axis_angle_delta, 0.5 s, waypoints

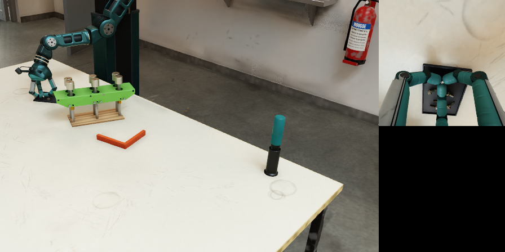R -12 -524 765, -1 0 -100, -21 98 0, 5, tips 0 -11 135, 9 5 136, -9 5 135. Base. Camera 1596 -1465 1572, -56 69 -46, 76 65 5

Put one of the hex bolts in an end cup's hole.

position: 3.0 1.2 4.3; rotation: -0.42 0.43 0.80 12.1; gripper: 0.0; thumb: 0.0 0.6 -0.4; index: -1.0 -0.6 -0.8; middle: 0.9 -0.5 -0.7
base: 0.0 0.0 0.0
